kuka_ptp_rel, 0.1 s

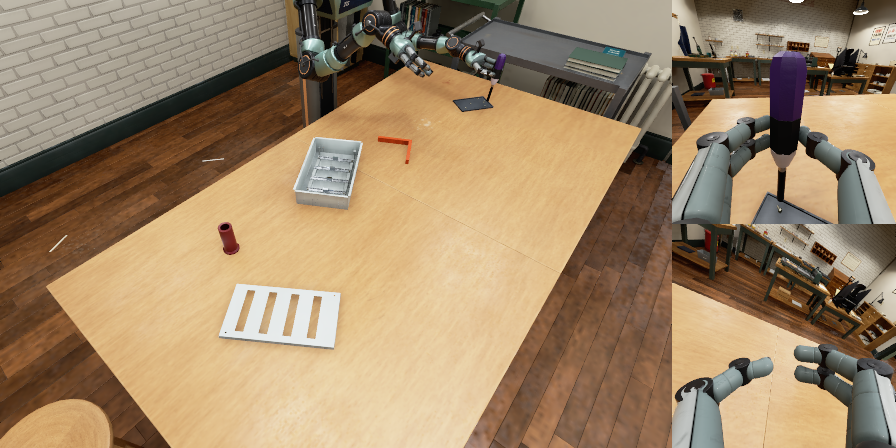R joints 30 29 106 16 -67 74, 701 -400 364, 92 -14 -36, 6 -87 49, 20, tips 0 -19 129, 12 18 131, -12 18 131. L joints 11 2 88 46 -23 46, 702 191 155, 96 -26 -13, -27 -96 1, 24, tips 0 21 145, 12 -20 146, -12 -20 146. Torso joints 689. Base. Camera 1206 -1407 877, -45 52 -72, 76 65 -1

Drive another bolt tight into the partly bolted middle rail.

L: GRIP(9.7)
